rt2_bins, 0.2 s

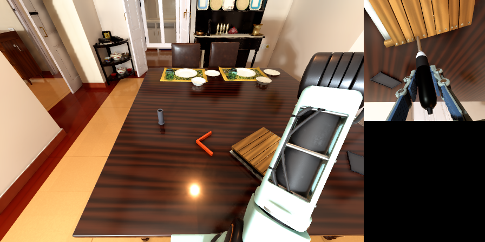R 523 -505 207, 26 -41 -87, 85 53 0, 29. Base. Camera 2 136 687, 76 -1 -65, -1 -100 0

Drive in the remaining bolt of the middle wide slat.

0 128 128 128 128 128 128 254 128 128 128
